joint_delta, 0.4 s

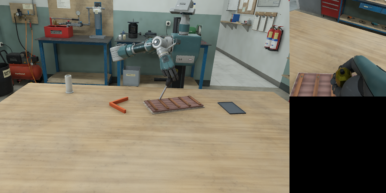R joints 73 60 -59 123 70 -72 70, 510 -107 154, -2 43 -90, 100 -2 -3, 0, tips 15 40 122, 24 48 123, 6 50 124, -10 44 55, -22 42 51. Torso joints 533. Base. Camera 1684 -306 527, -92 2 -38, 1 100 4

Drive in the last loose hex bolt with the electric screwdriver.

R505531536468568515448500t500530485i497491496m498485489r500499501l501499500 B500500500
